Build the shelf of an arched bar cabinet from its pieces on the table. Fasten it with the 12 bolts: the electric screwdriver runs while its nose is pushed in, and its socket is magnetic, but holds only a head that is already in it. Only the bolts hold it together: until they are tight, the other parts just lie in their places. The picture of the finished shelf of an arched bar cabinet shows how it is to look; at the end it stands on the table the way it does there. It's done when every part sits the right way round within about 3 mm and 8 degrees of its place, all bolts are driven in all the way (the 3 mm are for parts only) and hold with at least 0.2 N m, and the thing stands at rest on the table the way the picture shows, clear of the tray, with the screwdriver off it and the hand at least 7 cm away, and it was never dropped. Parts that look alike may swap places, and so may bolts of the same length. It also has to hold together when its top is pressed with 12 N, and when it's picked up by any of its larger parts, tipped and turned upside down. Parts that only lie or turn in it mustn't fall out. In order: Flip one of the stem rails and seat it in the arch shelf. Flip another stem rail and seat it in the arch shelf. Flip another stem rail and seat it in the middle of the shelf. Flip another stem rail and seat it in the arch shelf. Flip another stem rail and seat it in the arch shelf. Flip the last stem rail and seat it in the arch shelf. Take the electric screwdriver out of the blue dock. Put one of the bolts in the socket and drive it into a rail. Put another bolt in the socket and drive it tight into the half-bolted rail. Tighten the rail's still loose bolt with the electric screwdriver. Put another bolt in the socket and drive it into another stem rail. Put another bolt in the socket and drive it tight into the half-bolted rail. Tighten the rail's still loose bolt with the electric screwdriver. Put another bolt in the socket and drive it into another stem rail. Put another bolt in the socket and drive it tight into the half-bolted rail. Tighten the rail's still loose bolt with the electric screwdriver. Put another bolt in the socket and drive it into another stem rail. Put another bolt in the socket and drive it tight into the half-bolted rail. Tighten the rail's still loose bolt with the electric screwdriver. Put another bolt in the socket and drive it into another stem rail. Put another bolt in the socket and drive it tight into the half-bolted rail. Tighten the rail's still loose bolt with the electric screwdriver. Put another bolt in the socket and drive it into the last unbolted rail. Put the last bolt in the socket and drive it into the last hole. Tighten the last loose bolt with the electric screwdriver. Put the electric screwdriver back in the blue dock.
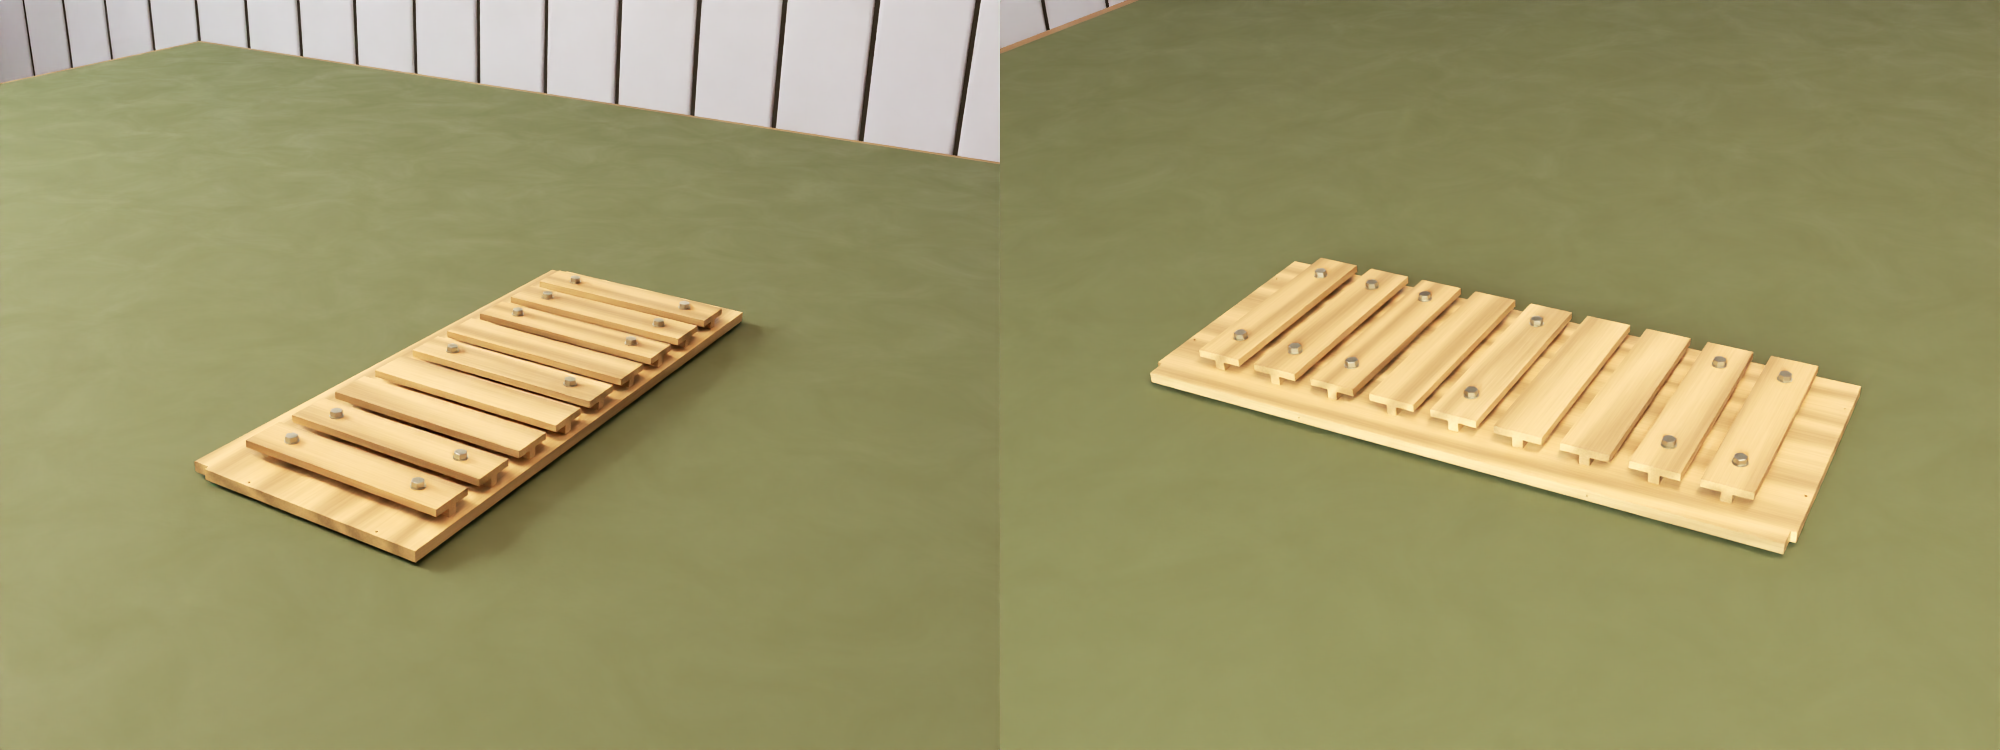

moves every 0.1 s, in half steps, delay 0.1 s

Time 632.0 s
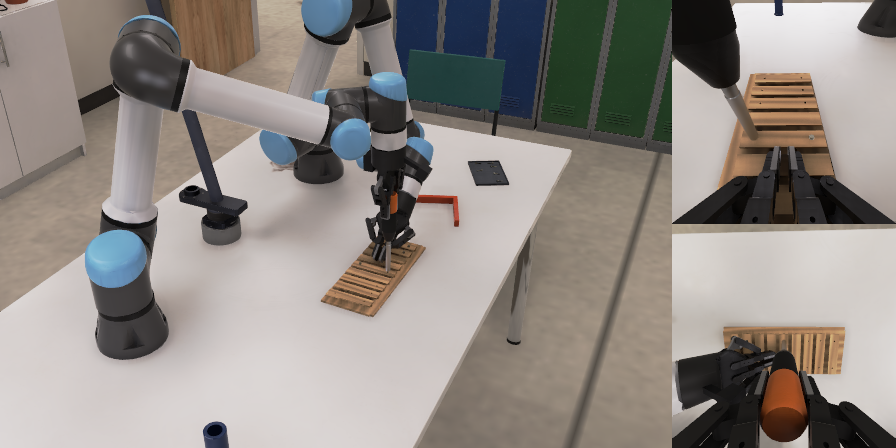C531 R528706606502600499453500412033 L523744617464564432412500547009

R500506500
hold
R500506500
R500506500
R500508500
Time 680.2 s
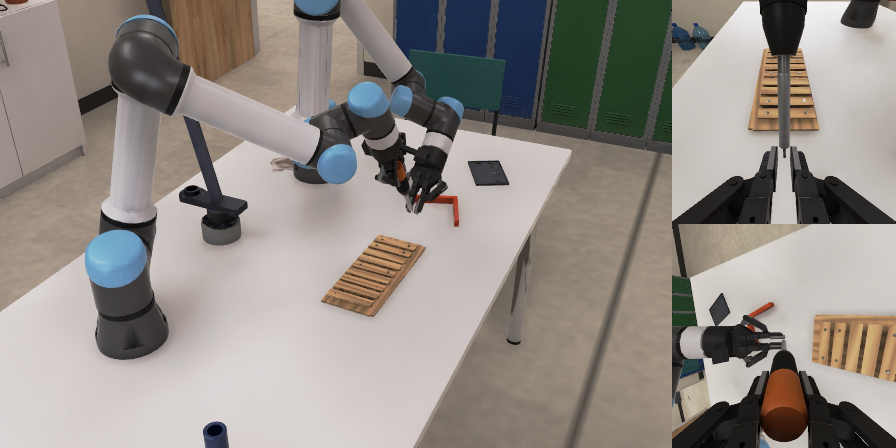C531 R535700635527584546461554425033 L547735658464565433412500548014

R498490496 L503496505
R495486493 L503496508
R489486485497502500500 L500496500
R482484476493502505500 L494496489503502500495
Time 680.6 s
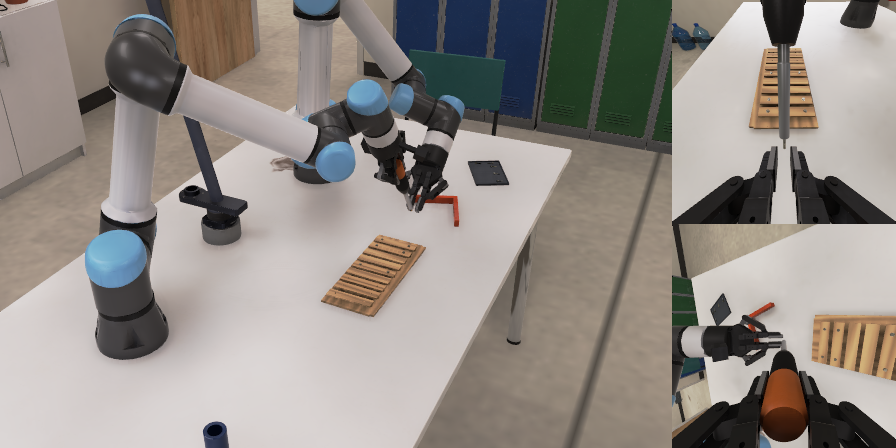C531 R534698634527584546461554425033 L548735660464565433412500547014

R468482463486502506500 L483500471504502498500
R458486448479502511500 L473506452505502497500
R447488436474502514500 L464508435505502497500
R439490424468502517500 L460506424505502497500
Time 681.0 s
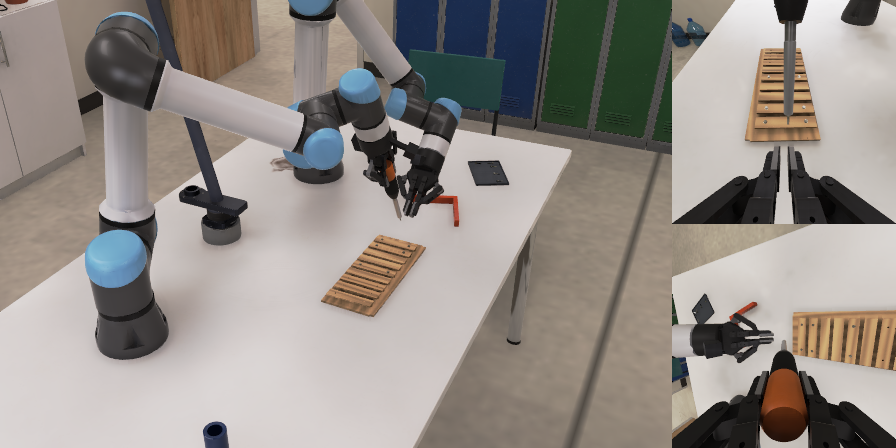C531 R526695625523591536456542420033 L543735652463568436413499549008

R435490420466500517500 L457506419
R435492423466498517500 L459508420501500499500
R441498431468498517500 L459508423500500497500
R447504439473498516500 L455508422
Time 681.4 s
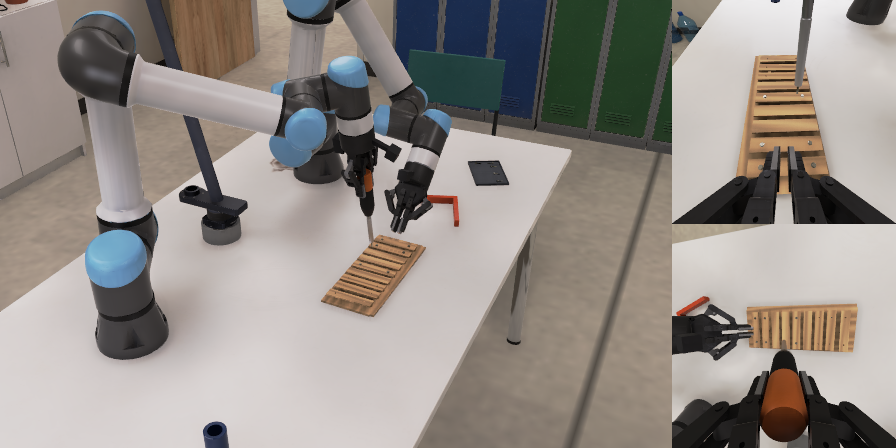C531 R513694609511599513453517413033 L534737635463570439414499550008

R461514454480498514500 L453508420496498499500
R476520470486498509500 L456508420494496500500
R488522484 L457510422493496502500
R496516496496500502500 L459510426492496503500
